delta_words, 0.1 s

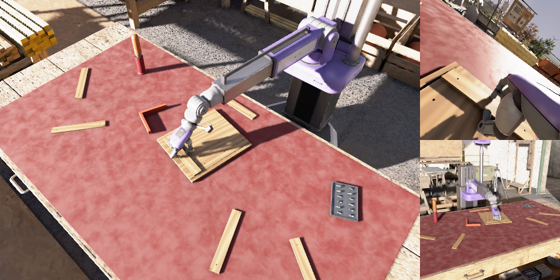R -120 1083 802, 4 100 -4, -78 0 -63, 9, tips 18 26 105, 18 68 105, 7 32 72, -8 29 65, -17 30 58. Base. Camera 1092, 0 77 63, 100 0 0

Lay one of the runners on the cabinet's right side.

R right 1 down 1 away 1 tipaway 0 close 1t500500500i500500500m500500500r499499499l499500500
